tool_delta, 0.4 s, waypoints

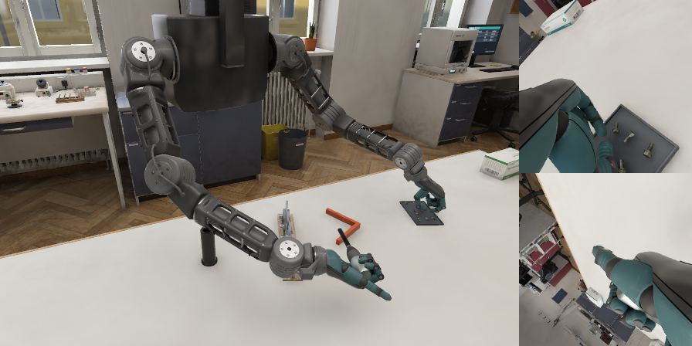R 288 503 561, 86 -50 7, 51 86 -10, 0, tips 65 95 80, 21 39 74, 5 33 67, -11 38 72. L 608 663 986, 0 100 0, -96 0 30, 1, tips 17 -35 106, 18 -59 108, 7 -43 74, -10 -41 66. Base. Camera 685, 1 46 89, 100 -1 0

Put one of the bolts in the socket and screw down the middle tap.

R500500501500500500500t498501500i500501495m500502494r500501496 L517501510501500496500t500500499i500500500m500500500r500500500
